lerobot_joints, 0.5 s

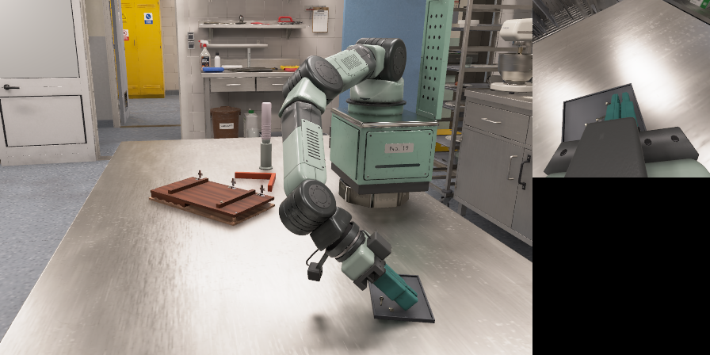R joints -42 92 43 48 4 59 -111, 170 569 27, -71 29 -64, 39 92 0, 6. Camera 513 1210 443, -16 -94 -29, -99 16 0
{"j1.pos": -42.2, "j2.pos": 92.3, "j3.pos": 43.4, "j4.pos": 48.4, "j5.pos": 3.5, "j6.pos": 59.1, "j7.pos": -111.2, "grip.pos": 6}

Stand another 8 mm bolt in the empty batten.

{"j1.pos": -37.4, "j2.pos": 84.4, "j3.pos": 42.4, "j4.pos": 60.8, "j5.pos": 3.0, "j6.pos": 53.7, "j7.pos": -109.2, "grip.pos": 4}
